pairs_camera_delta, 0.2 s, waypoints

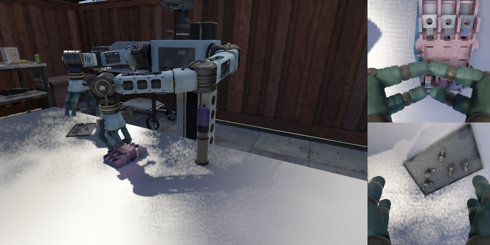R -465 -62 993, -1 94 34, -34 32 -89, 112, tips 19 -66 131, 19 66 131, -19 66 131, -19 -66 131. L -230 89 745, 3 92 39, 80 21 -56, 0, tips 19 6 108, 19 -7 108, -19 -9 109, -19 10 109. Base. Camera 375, 1 -94 -34

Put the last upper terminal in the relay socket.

R: position x=+0 y=+0 z=+0 rotation rx=+0.0 ry=-0.1 rz=+0.1 thumb thumb_x=+0 thumb_y=+0 thumb_z=+0 index index_x=+0 index_y=+0 index_z=+0 middle middle_x=+0 middle_y=+0 middle_z=+0 ring ring_x=+0 ring_y=+0 ring_z=+0 | L: position x=+3 y=+4 z=+1 rotation rx=+0.4 ry=+1.5 rz=-0.3 thumb thumb_x=+0 thumb_y=-1 thumb_z=-1 index index_x=+0 index_y=+2 index_z=-1 middle middle_x=+0 middle_y=+1 middle_z=-2 ring ring_x=+0 ring_y=-2 ring_z=-1 | base forward=+0 left=+0 turn_left=+0.0
